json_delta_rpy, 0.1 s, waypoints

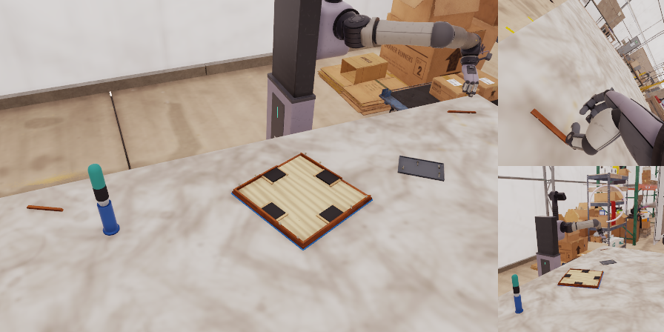R 492 -360 82, -1 1 -100, -46 -89 0, 10, tips 15 24 90, 15 56 91, 5 37 62, -8 34 55. Base. Camera -855 -1491 914, 28 74 -61, 94 -35 0

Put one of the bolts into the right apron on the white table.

{"arm": {"position": {"x": 0.1, "y": 0.4, "z": 34.0}, "rotation": {"roll": 0.0, "pitch": 0.1, "yaw": 0.0}, "thumb": {"thumb_x": 0.0, "thumb_y": -0.2, "thumb_z": 0.0}, "index": {"index_x": 0.0, "index_y": 0.0, "index_z": -0.1}, "middle": {"middle_x": 0.0, "middle_y": -0.2, "middle_z": -0.5}, "ring": {"ring_x": 0.0, "ring_y": 0.0, "ring_z": 0.1}}, "base": {"forward": 0.5, "left": 0.0, "turn_left": 0.0}}
